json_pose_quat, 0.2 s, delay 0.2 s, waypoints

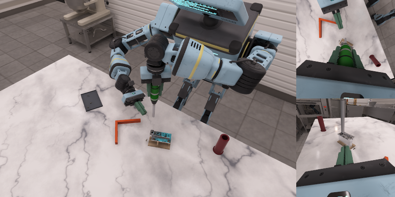R 505 -105 86, 33 91 -24, 93 -27 25, 2. L 515 -39 265, 0 -1 -100, -67 75 0, 35. Base. Camera 990 261 798, -58 -40 -71, -58 81 1
{"right": {"position": [0.505, -0.105, 0.086], "rotation": [0.286, -0.581, -0.533, -0.544], "gripper": 0.002}, "left": {"position": [0.515, -0.039, 0.265], "rotation": [0.003, 0.357, -0.934, 0.002], "gripper": 0.035}, "base": [0.000, 0.000, 0.000]}

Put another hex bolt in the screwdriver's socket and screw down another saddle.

{"right": {"position": [0.506, -0.064, 0.089], "rotation": [0.365, -0.624, -0.442, -0.530], "gripper": 0.000}, "left": {"position": [0.515, -0.039, 0.266], "rotation": [0.004, 0.360, -0.933, 0.004], "gripper": 0.000}}
